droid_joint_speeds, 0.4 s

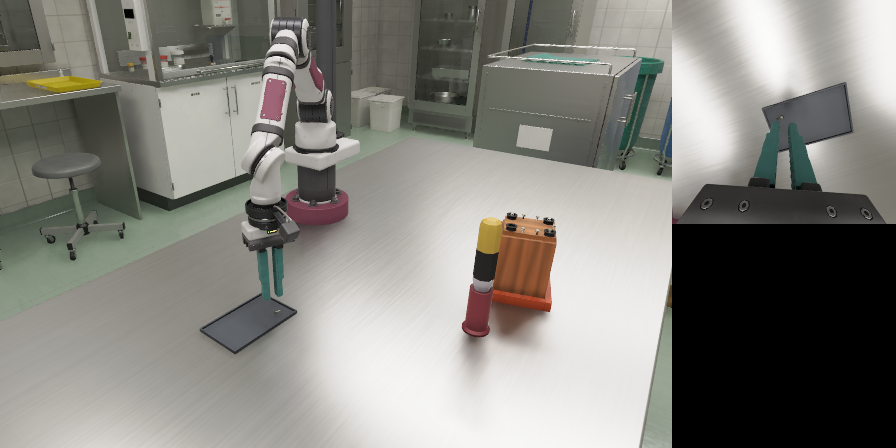R joints 62 49 83 -15 56 130, 225 -417 54, 0 0 -100, -44 -90 0, 12. Camera 745 -935 530, -53 73 -43, 81 59 0

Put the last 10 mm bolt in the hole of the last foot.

[-0.01, 0.02, -0.03, -0.02, 0.03, -1.18, 0.85]
